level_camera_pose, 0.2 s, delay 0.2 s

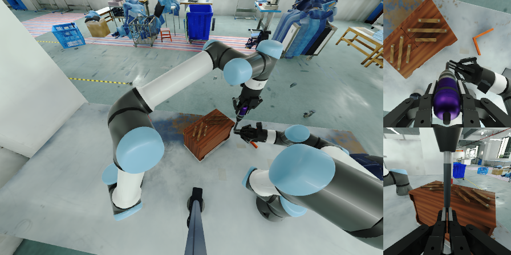R 276 624 440, -94 16 31, 32 0 95, 2. L 252 455 448, 0 100 0, 100 0 5, 35. Camera 856, 0 80 60, 100 0 0
R569656360406516531532500595002 L563614362500600500600500505035

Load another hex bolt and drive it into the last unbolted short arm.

R569656360406515531532501595017 L563614362500600499600500505026
